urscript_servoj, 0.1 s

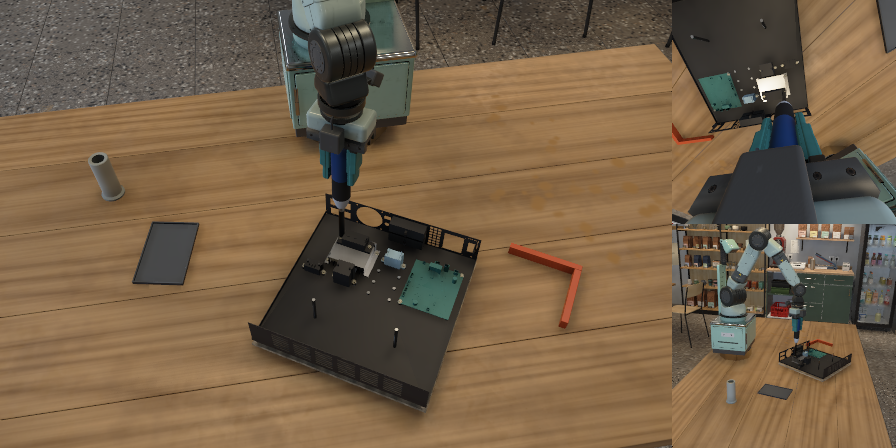R joints 29 25 29 126 -25 33 50, 382 -68 223, 2 -2 -100, -53 -85 1, 32. Camera 1050 -164 892, -64 8 -76, 15 99 -2
servoj([0.5055, 0.4442, 0.4979, 2.1915, -0.4315, 0.5701, 0.8781])
rq_move(167)

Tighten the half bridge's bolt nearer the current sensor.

servoj([0.5072, 0.4441, 0.4976, 2.1965, -0.4307, 0.5631, 0.8767])
rq_move(194)
